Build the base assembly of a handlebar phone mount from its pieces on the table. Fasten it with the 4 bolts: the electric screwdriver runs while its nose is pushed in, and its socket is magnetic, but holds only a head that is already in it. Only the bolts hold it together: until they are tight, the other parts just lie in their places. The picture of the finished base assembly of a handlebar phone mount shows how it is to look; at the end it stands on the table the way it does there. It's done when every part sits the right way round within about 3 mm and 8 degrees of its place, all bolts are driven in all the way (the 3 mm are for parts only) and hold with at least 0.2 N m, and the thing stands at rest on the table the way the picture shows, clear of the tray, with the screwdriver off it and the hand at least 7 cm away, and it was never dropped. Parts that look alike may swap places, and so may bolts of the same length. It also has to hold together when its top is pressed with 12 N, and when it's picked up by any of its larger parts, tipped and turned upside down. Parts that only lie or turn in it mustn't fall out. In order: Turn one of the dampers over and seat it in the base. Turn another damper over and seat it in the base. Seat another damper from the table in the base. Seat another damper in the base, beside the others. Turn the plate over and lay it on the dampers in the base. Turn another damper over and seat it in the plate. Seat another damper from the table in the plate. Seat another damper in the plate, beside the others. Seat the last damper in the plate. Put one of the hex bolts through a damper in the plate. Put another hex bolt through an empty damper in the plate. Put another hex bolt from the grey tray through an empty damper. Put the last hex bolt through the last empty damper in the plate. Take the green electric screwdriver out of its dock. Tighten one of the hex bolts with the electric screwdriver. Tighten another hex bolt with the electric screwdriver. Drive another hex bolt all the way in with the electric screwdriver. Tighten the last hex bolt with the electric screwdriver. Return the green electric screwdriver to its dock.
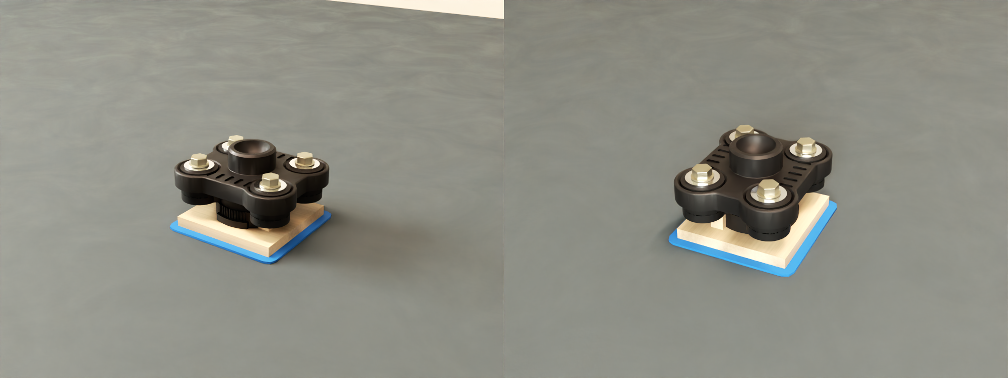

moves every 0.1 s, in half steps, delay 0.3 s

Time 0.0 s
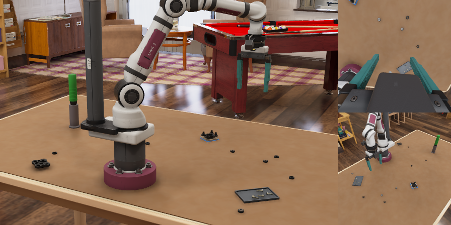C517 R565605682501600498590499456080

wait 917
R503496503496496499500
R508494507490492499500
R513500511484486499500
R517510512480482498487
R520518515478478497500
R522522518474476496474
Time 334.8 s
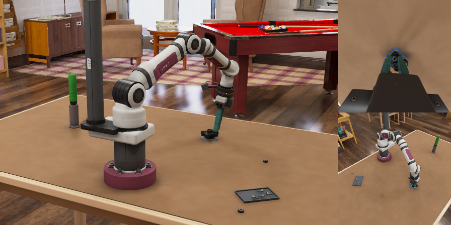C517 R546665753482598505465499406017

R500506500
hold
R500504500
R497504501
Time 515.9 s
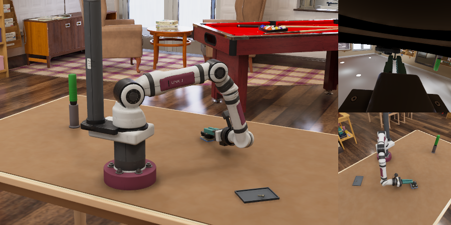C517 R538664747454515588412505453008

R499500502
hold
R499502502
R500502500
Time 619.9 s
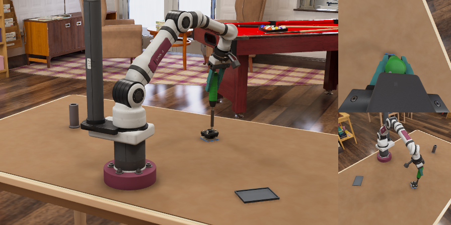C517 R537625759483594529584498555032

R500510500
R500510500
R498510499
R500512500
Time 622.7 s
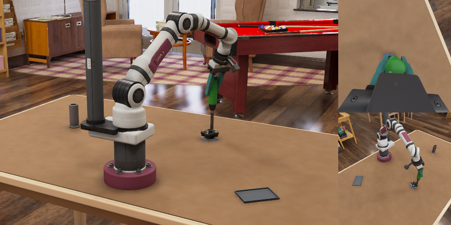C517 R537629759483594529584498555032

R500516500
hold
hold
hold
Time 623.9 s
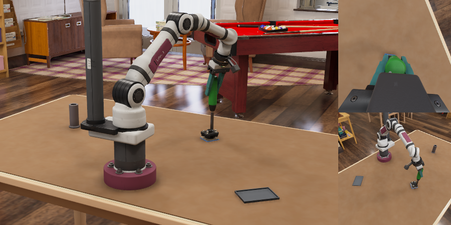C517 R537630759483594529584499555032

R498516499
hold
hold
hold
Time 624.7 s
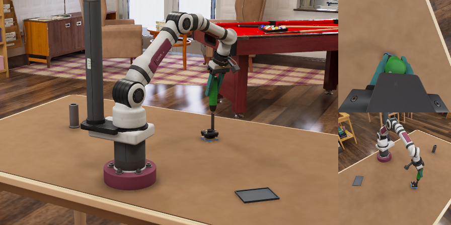C517 R537630759484595528583498556033

hold
hold
hold
hold
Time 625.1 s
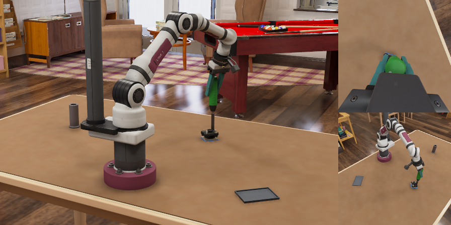C517 R537630759484595528583498555033

hold
hold
hold
hold
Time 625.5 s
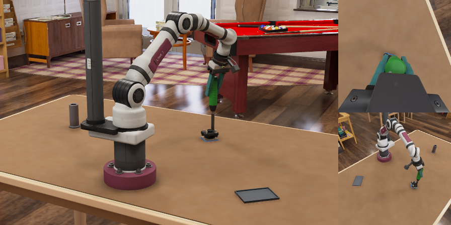C517 R537630759484595528583498555033

hold
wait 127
R492514498501498498500
R478514495502492486500
R463516490502488473500
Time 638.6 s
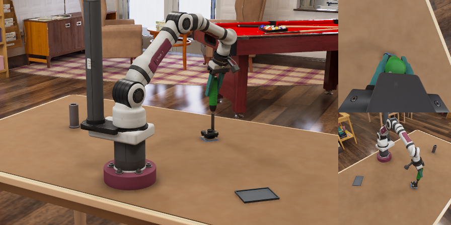C517 R537630759484595528584498555033

R457520490502490467500
R455522490502494467500
R454524491502498467500
R456522492501498471500
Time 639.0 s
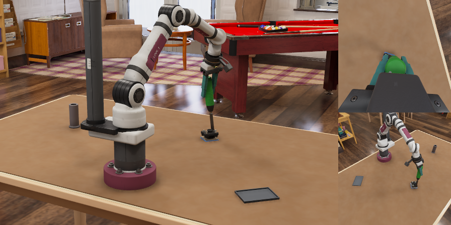C517 R532631758496595531579484559032

R459520491502498473500
R466516495502500482500
R480510498500498494500
R490508499
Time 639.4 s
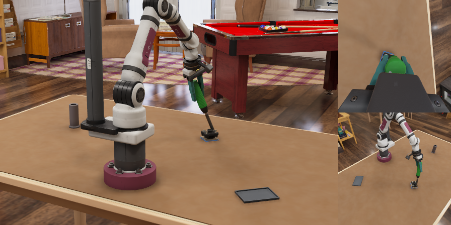C517 R522634756522592534571462559032

hold
hold
R496506501500500506500
hold
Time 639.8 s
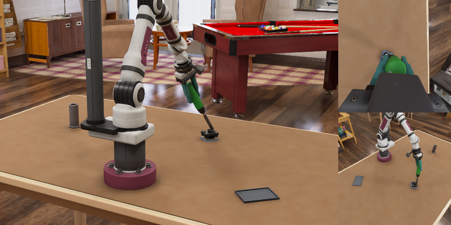C517 R519635755529589535567455559032

hold
hold
hold
hold
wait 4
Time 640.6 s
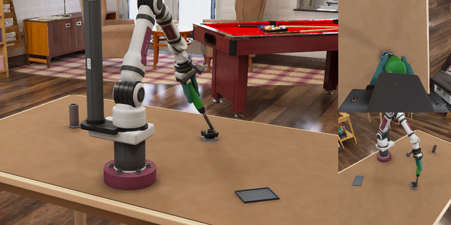C517 R519635755529589535568455559032

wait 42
R492504499
R488502498
R494490498498500512500
R506474500498500518500
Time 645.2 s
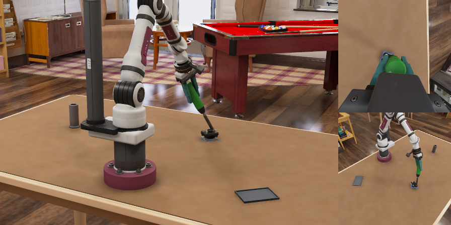C517 R519635755529589535568455559032

R521468501498500518500
R528474497498502518500
R533480494498504518500
R536480493498504518500
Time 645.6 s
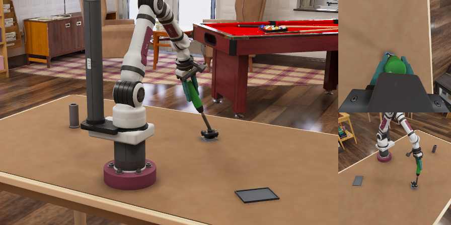C517 R519633755522592533571461559032

R534484492498502518500
R534488492501502517500
R536492493499504516500
R536492493498504518500
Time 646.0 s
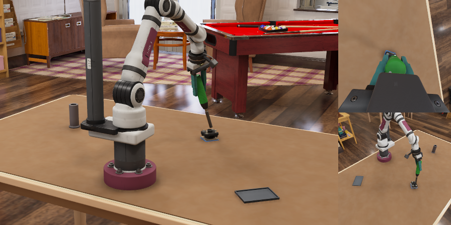C517 R526628754509595531577474558032

R538496493498504520500
R540496492499504523500
R532500493498504518500
R520500498499502510500
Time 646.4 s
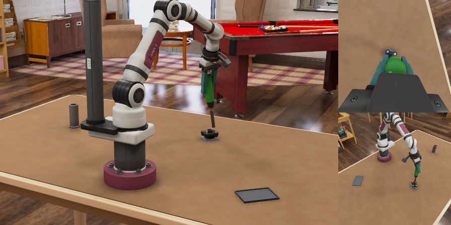C517 R533625753495595530581486557032

R508498501501500504500
R503498499
hold
hold
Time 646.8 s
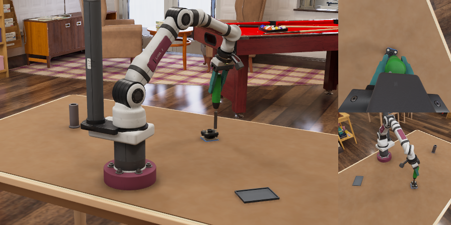C517 R540625751483594529584498555032

hold
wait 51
R502502501
R502508501
R502510501
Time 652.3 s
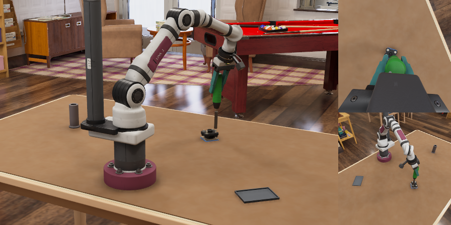C517 R540625751482594530583498555032

R500508500
R501506498
R500510500
R500512500
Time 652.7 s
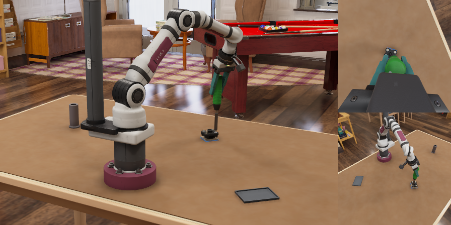C517 R540627752482594530583498555032

R500512500
R498512499
R497512501
R497514501
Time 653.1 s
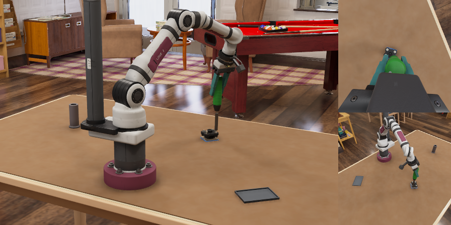C517 R541628751483594529583498555032

R500516500
hold
R500512500
R500514500
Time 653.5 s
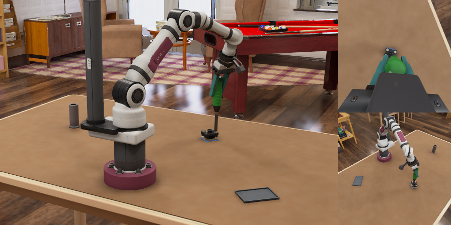C517 R540629751482594530583498555032

R500516500
hold
hold
R498516499
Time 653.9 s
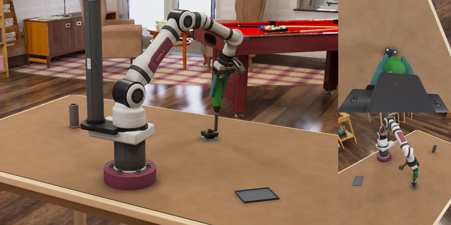C517 R541629751482594530583499555032

hold
hold
R499516502
hold
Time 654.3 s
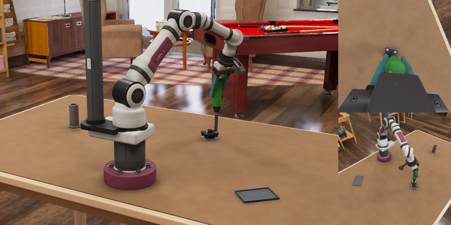C517 R540629751482594530584498555032

hold
R498516499
hold
R500516500
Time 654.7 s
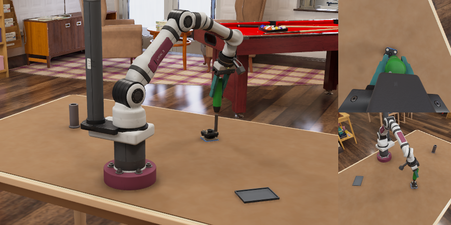C517 R541629751482594529583499555032

hold
hold
hold
R498516499
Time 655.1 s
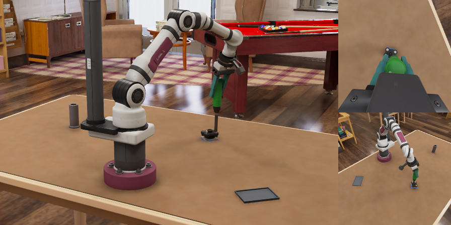C517 R541629751482594530583499555032

hold
R500516500
R499516502
hold
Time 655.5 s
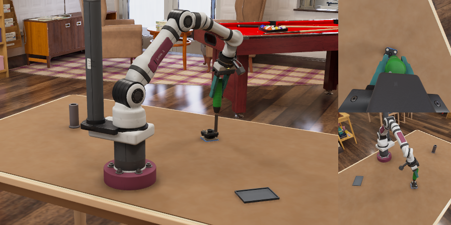C517 R540629751482594530583498555032

R498518499
hold
R500516500
hold
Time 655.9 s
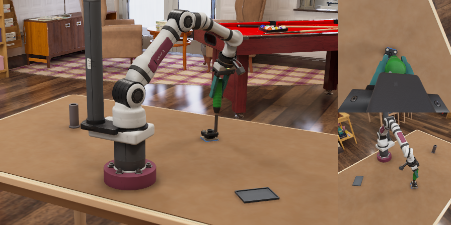C517 R540630751482594529583498555032

hold
R500518500
hold
hold
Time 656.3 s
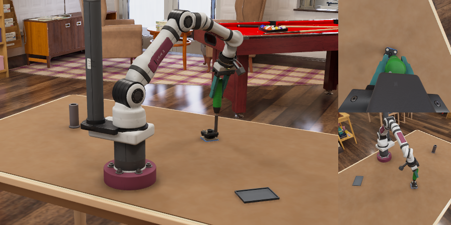C517 R541630751482594530583498555032

R497516501
hold
hold
R500516500
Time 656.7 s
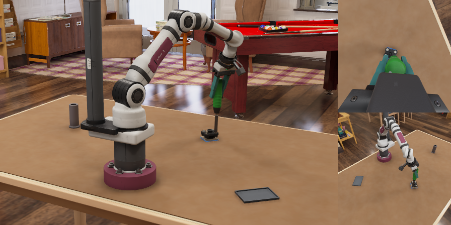C517 R541630751482594530584499555032

R500516500500502500500
hold
hold
hold
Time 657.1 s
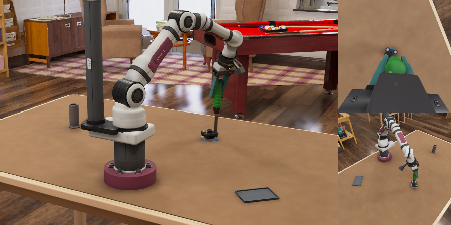C517 R540630751482594529583498555032

hold
hold
hold
hold
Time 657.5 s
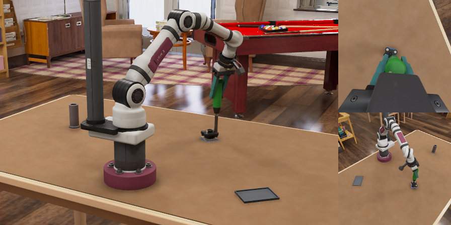C517 R541630751482594530584498555032

hold
hold
hold
hold
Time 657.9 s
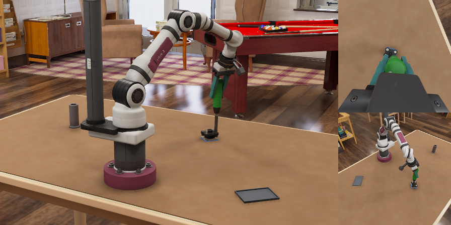C517 R540630751482594530584498555032

hold
hold
hold
hold
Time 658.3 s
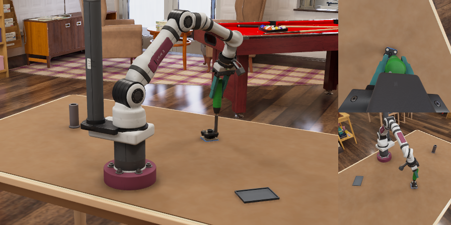C517 R541630751482594530584498555032

hold
hold
hold
hold
